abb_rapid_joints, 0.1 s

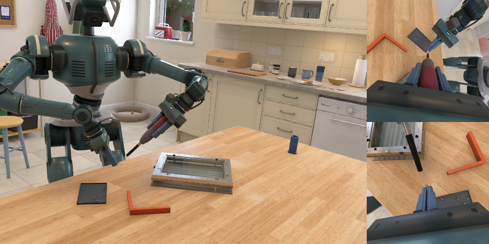R joints 69 34 -90 101 -109 52 -1, 460 -14 97, 17 48 -86, 94 -34 0, 2. L joints 75 39 -74 75 119 -82 -46, 505 117 219, -24 -64 -73, -93 -5 35, 35. Torso joints 405. Base. Camera 1623 -395 614, -84 47 -28, 47 88 7
T_ROB_R: MoveAbsJ [68.9,33.6,-90.1,101.5,-109.0,51.6,-1.0], vmax, fine, tool0;
T_ROB_R: g_MoveTo 1.9;
T_ROB_L: MoveAbsJ [75.1,38.5,-74.5,75.5,119.4,-82.1,-46.3], vmax, fine, tool0;
T_ROB_L: g_MoveTo 35.1;
Set_torso [405.3];
Set_base [0.0,0.0,0.0];

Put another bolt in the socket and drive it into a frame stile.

T_ROB_R: MoveAbsJ [68.9,33.6,-90.1,101.5,-109.1,51.6,-1.0], vmax, fine, tool0;
T_ROB_R: g_MoveTo 0.0;
T_ROB_L: MoveAbsJ [73.5,37.4,-74.2,75.5,119.3,-79.9,-45.5], vmax, fine, tool0;
T_ROB_L: g_MoveTo 0.7;
